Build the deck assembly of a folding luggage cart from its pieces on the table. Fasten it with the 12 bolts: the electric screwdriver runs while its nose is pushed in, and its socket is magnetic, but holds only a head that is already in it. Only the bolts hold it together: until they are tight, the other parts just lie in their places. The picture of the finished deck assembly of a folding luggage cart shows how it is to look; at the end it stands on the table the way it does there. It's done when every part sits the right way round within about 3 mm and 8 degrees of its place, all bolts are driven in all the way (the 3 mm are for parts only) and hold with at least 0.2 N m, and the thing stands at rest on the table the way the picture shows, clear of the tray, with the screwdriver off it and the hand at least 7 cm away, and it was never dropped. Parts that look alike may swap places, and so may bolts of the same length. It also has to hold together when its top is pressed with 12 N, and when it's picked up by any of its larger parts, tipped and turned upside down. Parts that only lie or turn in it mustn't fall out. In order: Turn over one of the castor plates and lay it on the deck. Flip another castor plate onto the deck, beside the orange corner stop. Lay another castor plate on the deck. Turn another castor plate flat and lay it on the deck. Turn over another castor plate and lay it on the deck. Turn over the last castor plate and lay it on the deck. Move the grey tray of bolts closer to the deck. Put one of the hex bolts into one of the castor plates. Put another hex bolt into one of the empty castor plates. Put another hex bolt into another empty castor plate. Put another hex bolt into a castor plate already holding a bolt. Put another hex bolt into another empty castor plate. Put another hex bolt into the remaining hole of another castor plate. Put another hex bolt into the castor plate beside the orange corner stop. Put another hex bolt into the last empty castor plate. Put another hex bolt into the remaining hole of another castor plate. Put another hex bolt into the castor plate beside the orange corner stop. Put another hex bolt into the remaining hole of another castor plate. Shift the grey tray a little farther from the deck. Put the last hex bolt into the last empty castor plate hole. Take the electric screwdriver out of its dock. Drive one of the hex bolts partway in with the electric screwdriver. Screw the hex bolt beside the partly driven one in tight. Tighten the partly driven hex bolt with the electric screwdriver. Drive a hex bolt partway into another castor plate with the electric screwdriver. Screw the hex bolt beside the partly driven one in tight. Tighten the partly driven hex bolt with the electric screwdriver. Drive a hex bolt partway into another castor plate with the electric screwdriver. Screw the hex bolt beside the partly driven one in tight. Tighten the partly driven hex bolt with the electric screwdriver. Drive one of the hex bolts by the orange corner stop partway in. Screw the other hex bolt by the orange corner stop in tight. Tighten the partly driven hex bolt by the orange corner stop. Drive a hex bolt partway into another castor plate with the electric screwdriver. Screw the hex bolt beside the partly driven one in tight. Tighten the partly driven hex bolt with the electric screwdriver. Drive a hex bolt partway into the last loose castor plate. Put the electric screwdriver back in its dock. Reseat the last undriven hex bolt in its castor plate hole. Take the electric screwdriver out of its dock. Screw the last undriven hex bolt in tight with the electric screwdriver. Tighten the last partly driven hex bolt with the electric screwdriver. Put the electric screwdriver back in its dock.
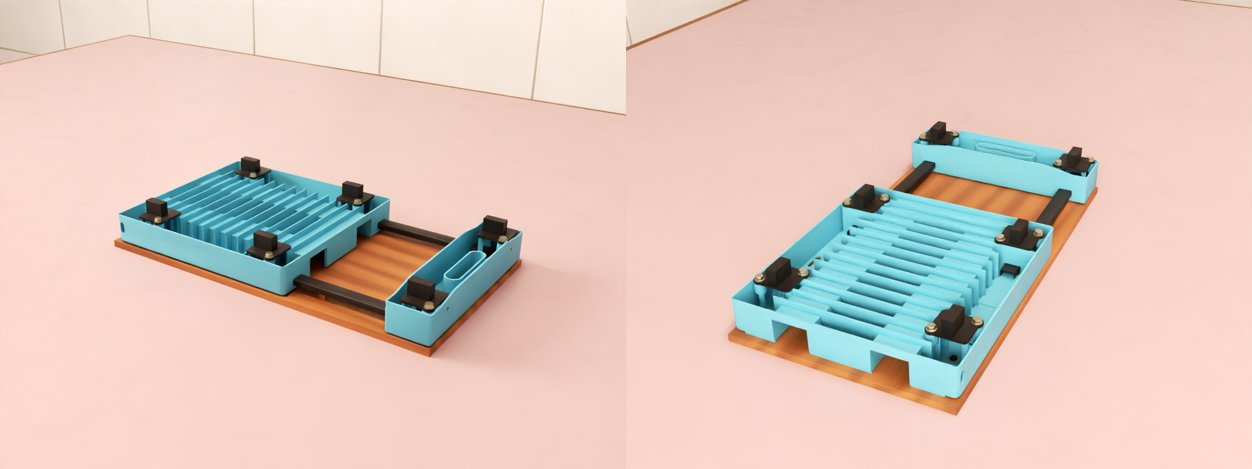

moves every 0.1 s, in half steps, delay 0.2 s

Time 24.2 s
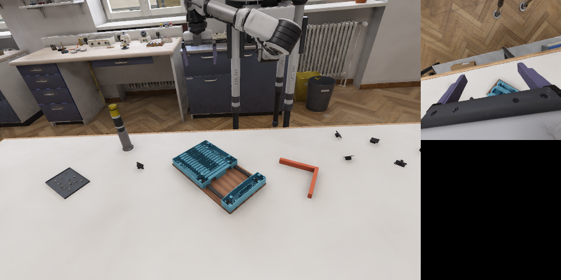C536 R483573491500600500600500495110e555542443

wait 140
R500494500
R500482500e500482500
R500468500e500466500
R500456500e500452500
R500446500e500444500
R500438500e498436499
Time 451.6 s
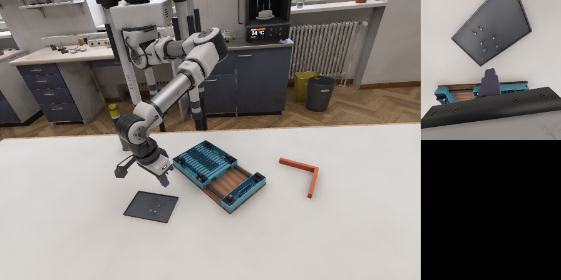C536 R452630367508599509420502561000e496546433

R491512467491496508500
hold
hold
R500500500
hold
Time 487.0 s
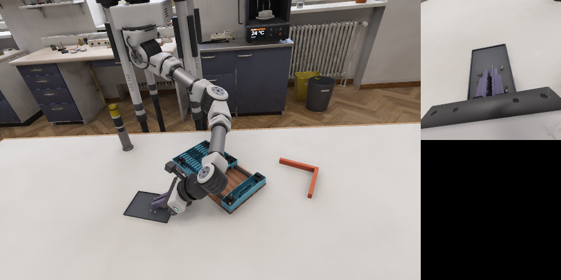C536 R444639363418555515518500598006e496593443

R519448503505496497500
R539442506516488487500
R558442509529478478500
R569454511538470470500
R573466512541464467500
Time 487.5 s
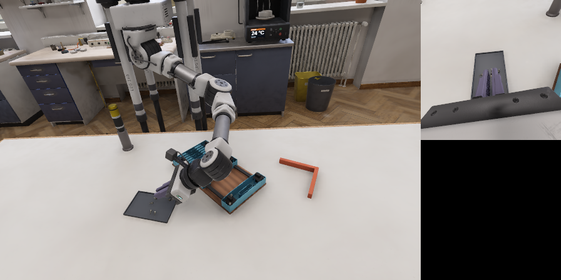C536 R452626364422561515509487599007e501584445

R578476513540460465500
R581480516538458464500
R584486515537456466500
R585488517534454466500
R588494516531454466500
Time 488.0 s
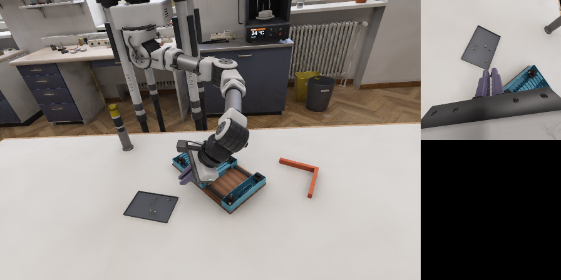C536 R472619367439578514465458583006e508567449

R588498516528452466500e510444516
R589500515527450465500
R591502516524448465500
R591508516521448465500
R592508515518446466500
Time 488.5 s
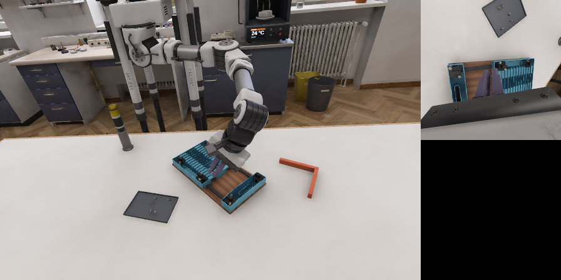C536 R496619372459590512421458545006e510554453

R592508517515444466500
R590510518511446468500
R582512517509452471500
R569512511506460477500
R549510507504470483500
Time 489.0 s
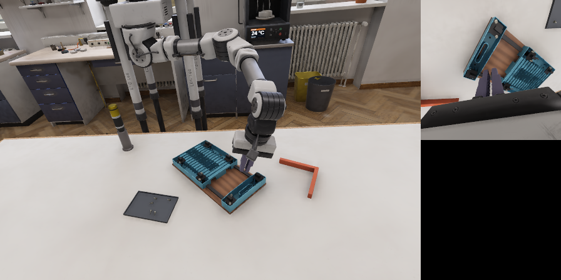C536 R520621376481598510402482496006e511547457

R530508504502482488500
R513504503501492493500
hold
R500500500500500500500
hold
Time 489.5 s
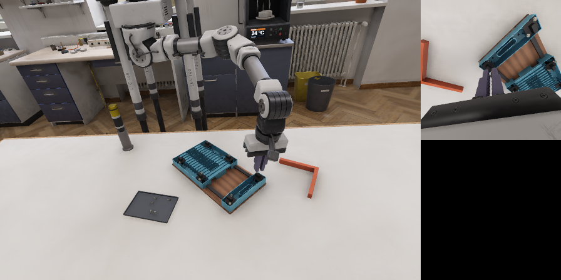C536 R527623377489599510402491481006e511546457

hold
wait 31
R501502498
R501506496
R499514492
R500526487
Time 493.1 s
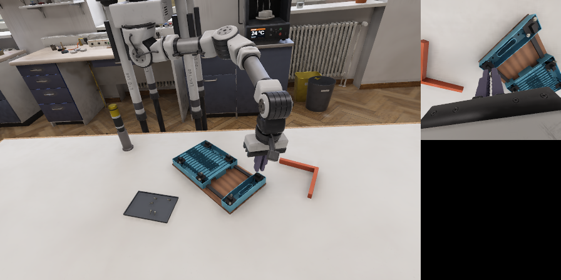C536 R527623377489599510402491481006e511546456

R502534488
R504534493
R501526496
R498518499
R500510500
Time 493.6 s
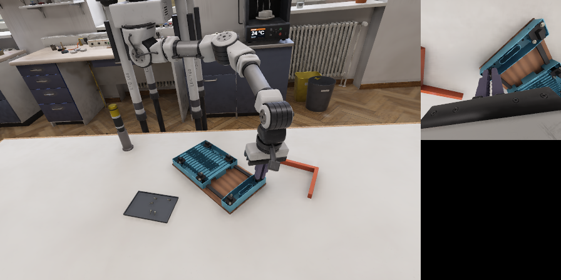C536 R528631375489599510402491481006e510551453

R500506500
hold
R500504500
hold
hold
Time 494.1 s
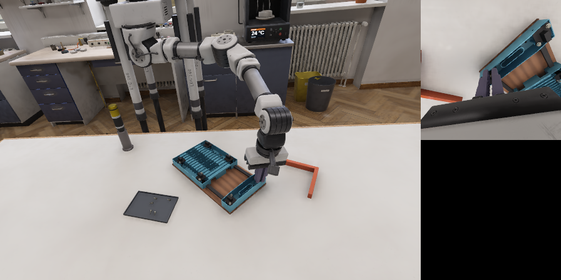C536 R527633374489599510402491481006e510552453

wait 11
R500504503
hold
hold
hold
R500500500
hold
hold
hold
hold
hold
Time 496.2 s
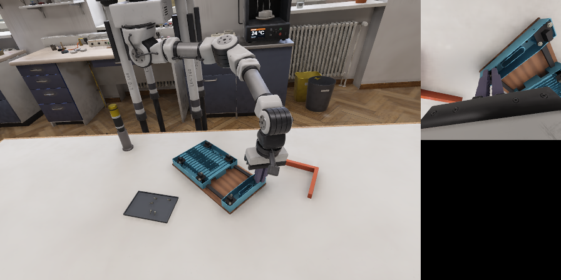C536 R528633375489599510402491481006e510552453

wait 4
R501500498
hold
R503502497502500501514
R501502498502500501504
hold
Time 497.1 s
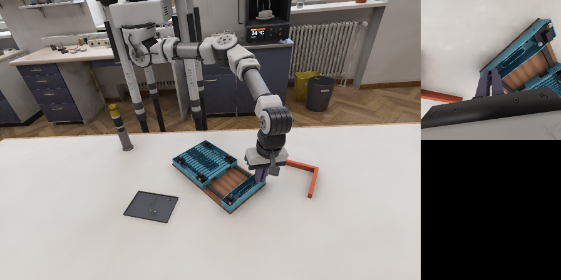C536 R528633374489599510402491481006e509553452

R500500500
hold
hold
hold
hold
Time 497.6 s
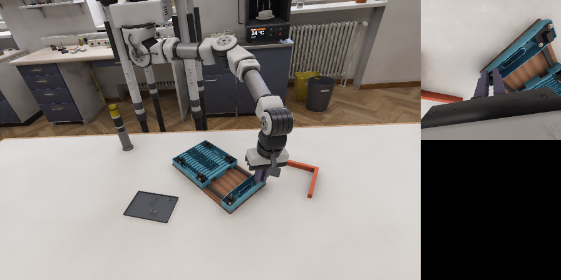C536 R528633374488599511402491481010e509553452

hold
hold
hold
hold
hold
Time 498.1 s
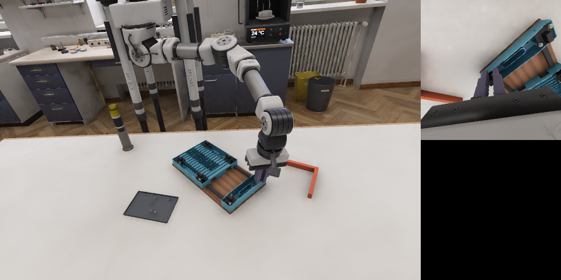C536 R528633374488599511402491481010e509553452

hold
hold
hold
hold
hold
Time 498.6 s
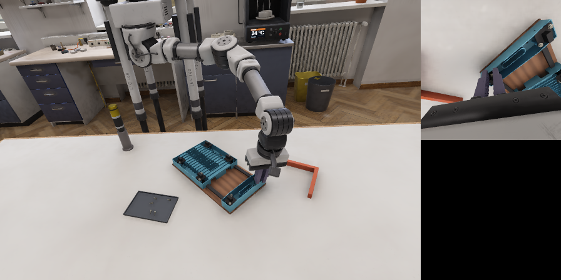C536 R528633374488599511402491481010e509553452

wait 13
R500494500
R500484500
R493472499499502502500
R476464498499510504500
R460464495499524510500
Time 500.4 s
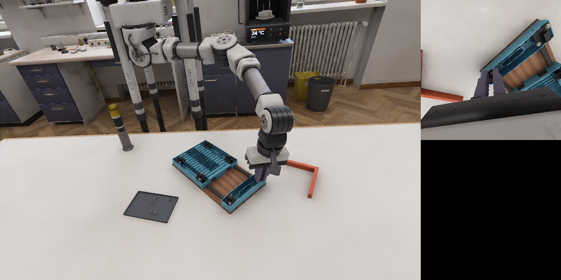C536 R527630374488599510402490481010e510551453

R445474493500544518500
R437486491498558524500
R432496490497564529500
R431500492496564530500
R430502491491562532500
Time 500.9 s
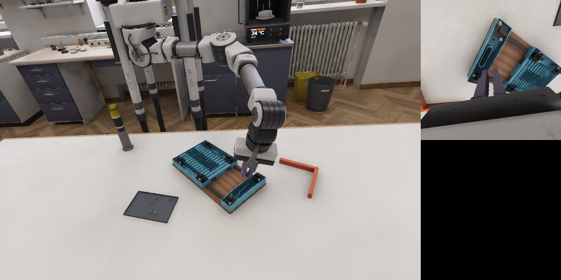C536 R513624373477596516406474521010e508551450

R427504491489560532500
R425504490487560534500
R424506491487560534500
R424510491485558534500
R421510489480556536500
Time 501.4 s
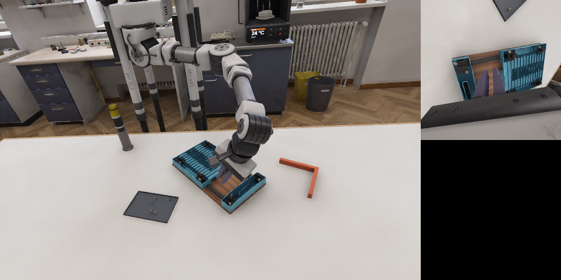C536 R494625370461589525443455569010e505559444

R421512489479556537500
R421512489478554539500
R418514489475552539500
R417516490474550541500
R417516490471550541500
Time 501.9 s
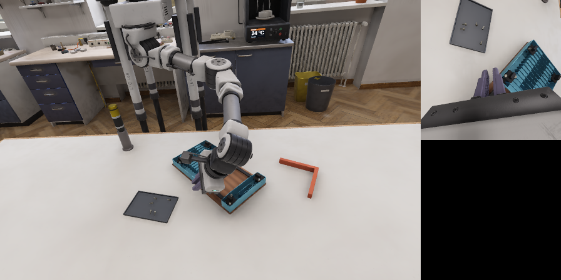C536 R473628367446578532500463593010e500569438

R422516490472546539500
R430516491473540535500
R441516492477530530500
R460514495484520523500
R478508498490512512500
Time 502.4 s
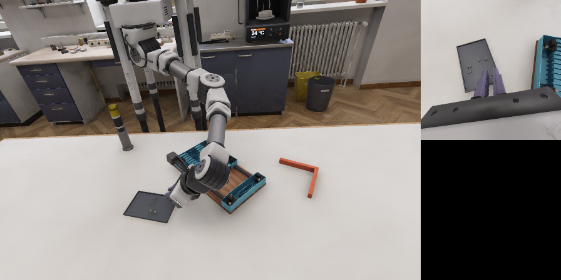C536 R453633365435566537545493589010e492580432

R490504499496506505500
hold
R500500500
hold
hold
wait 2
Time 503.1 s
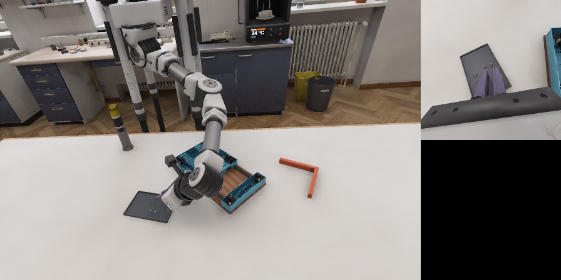C536 R450634365434564538550500587010e491581431

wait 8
R495500503
R489502507
R480506512
R472510518
R469514518
R473518517
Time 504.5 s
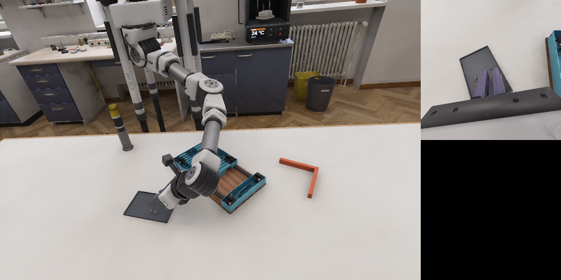C536 R446635367434564538550499587010e492583434

R481518510
R493518505
R499512502
R500508500
R500504500
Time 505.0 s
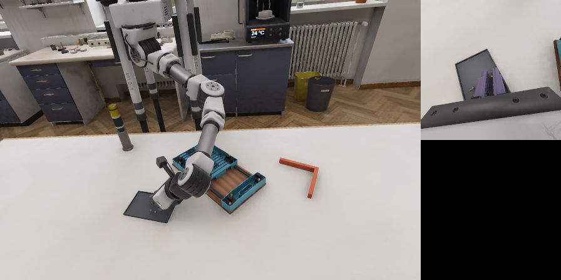C536 R442639370434564538550499587010e492586435

R500504500
R500502500500500500490
hold
hold
hold
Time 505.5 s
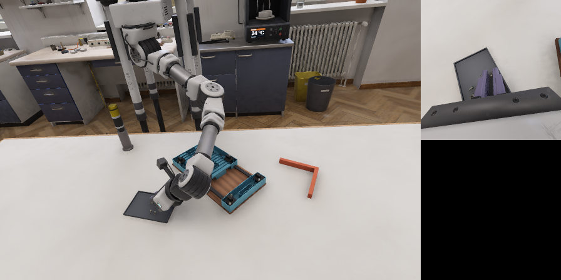C536 R442640370434564538550499587010e492586435

hold
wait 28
R500494500
R499484502
R502470504
R506454508500498497500
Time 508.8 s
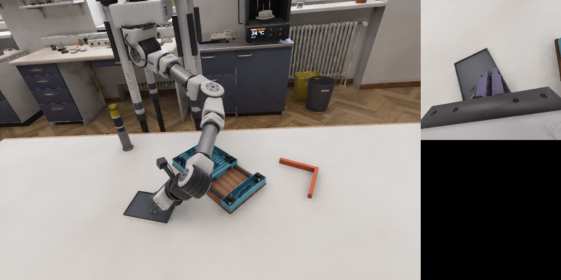C536 R442639370434564538550499587006e493586435

R518442523503492487500
R532436540512484471500e550440540
R543446554515476458500
R550460562517470449500
R554472566515466448500
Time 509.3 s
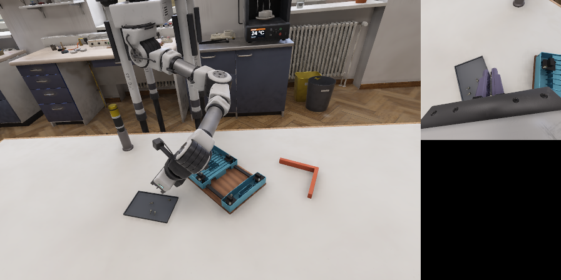C536 R448625377443574536538486591006e503574444

R556480570514464446500
R559488573509462445500
R558494574507460445500
R559498576502458447500
R561502577501458449500
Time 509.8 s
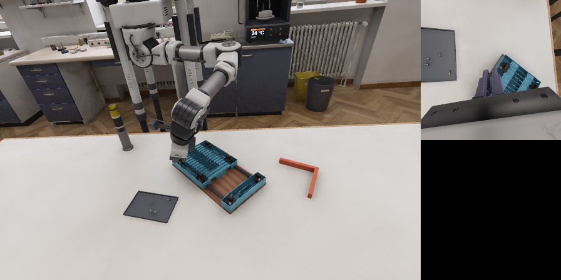C536 R463620396474592530493468594006e513554461

R561506580497458451500
R561510580493458450500
R557512572492460454500
R551514564491464461500
R540512549490474471500
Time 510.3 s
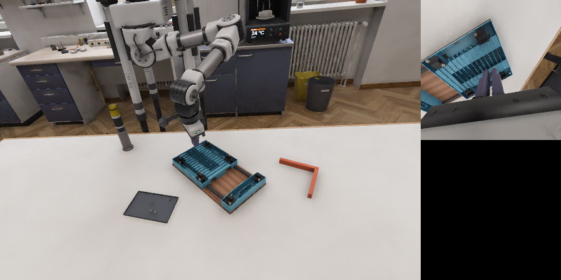C536 R479622417508597522447486583006e515537479

R527508533493482481500
R514506517496490489500
hold
hold
hold
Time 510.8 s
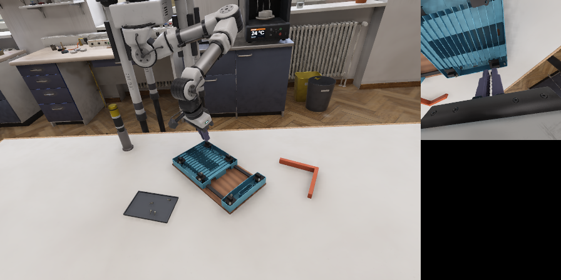C536 R485624425521596519434500575006e515533486

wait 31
R500502500
R497508497
R495516496
R495526496
R495530496
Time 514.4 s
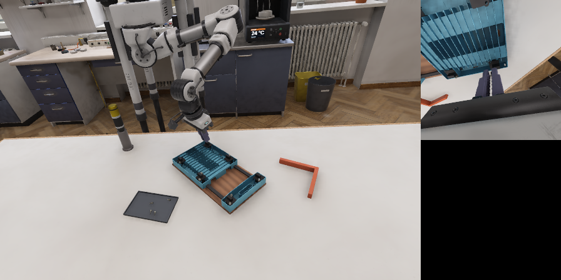C536 R485626424521596519434500575006e515534484

R497528497
R497520500
R500512500
R500508500
hold
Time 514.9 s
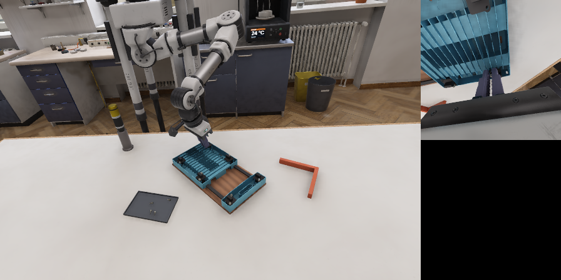C536 R484632424521596519434500575006e516538482

R500504500
hold
hold
hold
hold
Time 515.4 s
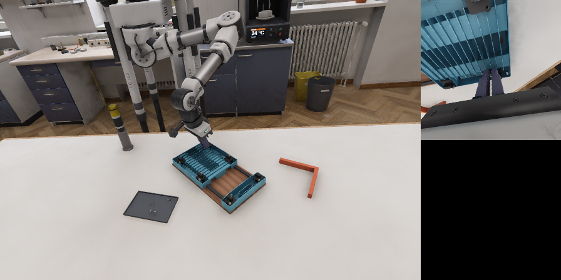C536 R484633424521596519434500575006e516538482

hold
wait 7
R502502501
hold
R503502503
hold
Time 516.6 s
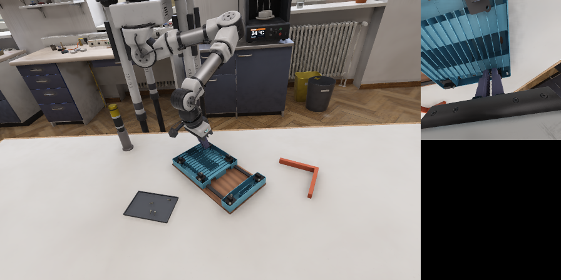C536 R484633424521596519434500575006e516538482

R502500501
hold
R500502500
hold
hold
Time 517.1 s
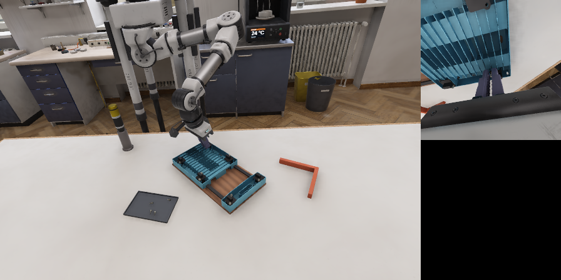C536 R485633424521596519434500575006e516538482

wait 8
R498502499
R500502497500500500514
R500502497500500500504
hold
hold
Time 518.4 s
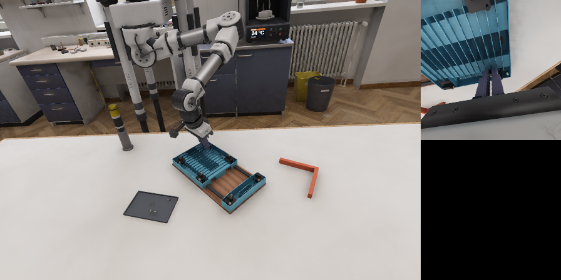C536 R484633424521596519434500575006e516539482

hold
hold
hold
hold
hold
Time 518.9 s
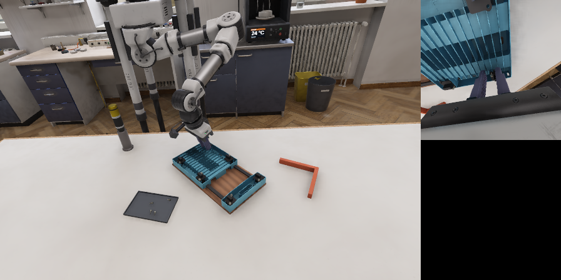C536 R484633424521596519434500575020e516539482

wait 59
R500498500
R500488500
R497478497502502501504
R490464487502502504500
R483460470501506511500
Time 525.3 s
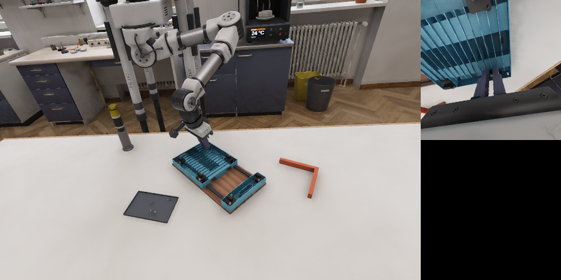C536 R484632424521596519434500575010e516537482

R470470446498518530500e504520495
R458484426496528549500
R451496415494532557500
R448502409489532556500
R446510408486530554500
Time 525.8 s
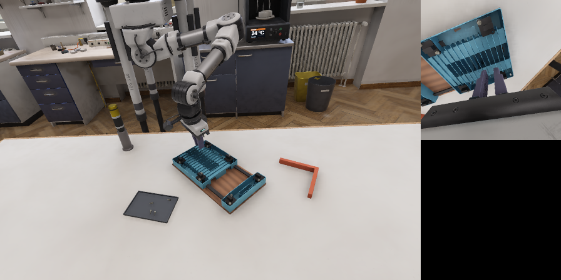C536 R477624411498599516448485584014e516544479

R448514409485528552500
R448516409482528553500
R447518411479526550500
R447520411476524548500
R450520414476522545500
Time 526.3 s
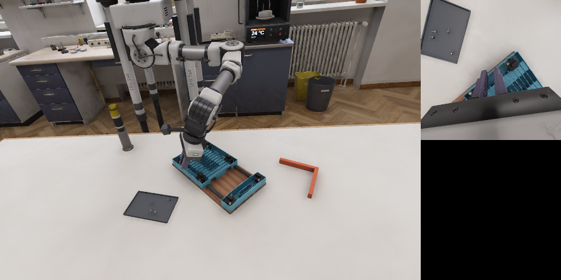C536 R463627387454588510483480596014e514568465

R456522422477518540500
R463522435480514533500
R473516454485508524500
R483510470491504514500
R493506486495502506500
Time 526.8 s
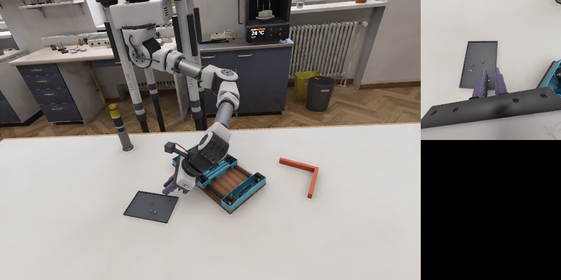C536 R451633367426568506504496600014e504585452

hold
R500500500
hold
hold
hold
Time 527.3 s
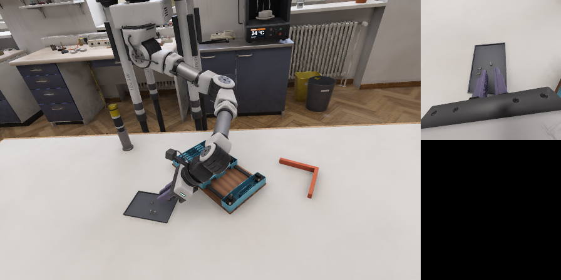C536 R450634364424564505506500600014e503587451

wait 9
R493502499
R483504501500502500500
R471508504500504500500
R463512503500504500500
R462514502500506500500
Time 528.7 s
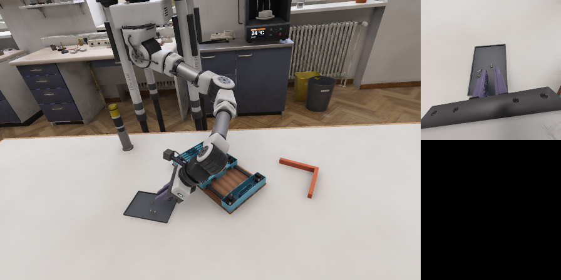C536 R447634364424564505507500600014e502587450

R467516501
R480518502
R493518502
R500512500
R500508500
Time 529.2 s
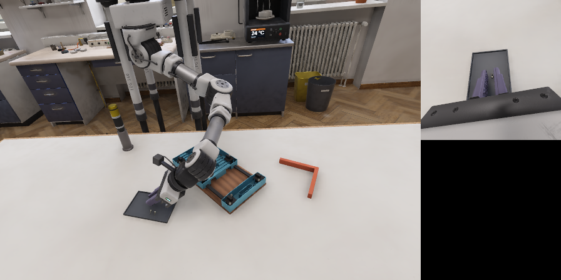C536 R440639365424564507510500600014e500590449

R500504500
R500504500
R500502500500500500486
hold
R500500500
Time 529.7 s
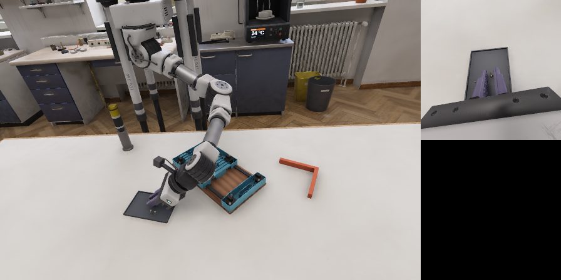C536 R440640365424564507510500600014e500591449

hold
hold
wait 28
R500498500
R500490500
R502478501
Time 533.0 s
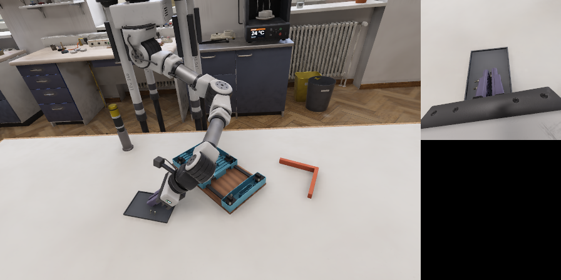C536 R440640365424564507510500600006e500591449

R507462504501500498500
R516450508502500494500
R536442520508494484500
R555440533517488470500
R572450542523482460500
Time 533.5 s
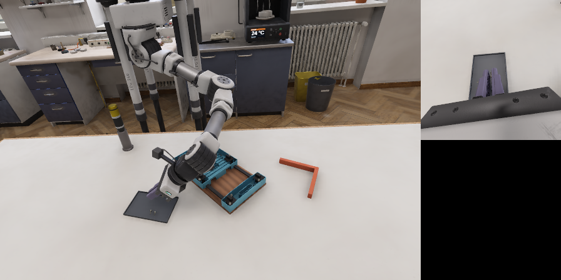C536 R444630367428568508508497600006e504583451

R581462547526478454500
R587476549523474451500
R588486550520474451500
R590492552519474453500
R591496553516474453500
